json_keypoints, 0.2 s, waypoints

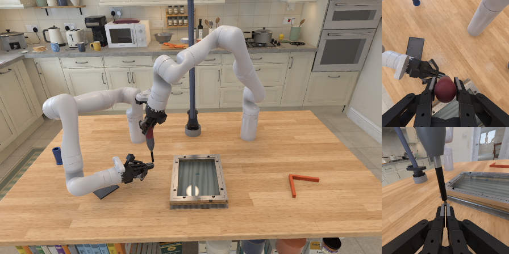R 394 -217 72, -58 79 -19, 82 56 -14, 2. L 380 -197 272, -25 -35 -90, -82 57 0, 34. Camera 1246 -21 798, -86 1 -52, 2 100 -2
{"right": {"points": [463.1, -312.4, 95.1, 384.8, -223.5, 73.2, 402.6, -211.2, 70.3]}, "left": {"points": [409.3, -155.1, 380.5, 357.7, -181.7, 272.0, 402.1, -212.8, 272.0]}}

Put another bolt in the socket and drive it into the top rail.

{"right": {"points": [465.4, -311.3, 91.4, 385.9, -222.0, 77.3, 401.8, -210.9, 72.3]}, "left": {"points": [409.6, -154.8, 381.5, 371.7, -191.1, 273.1, 388.5, -202.9, 273.1]}}
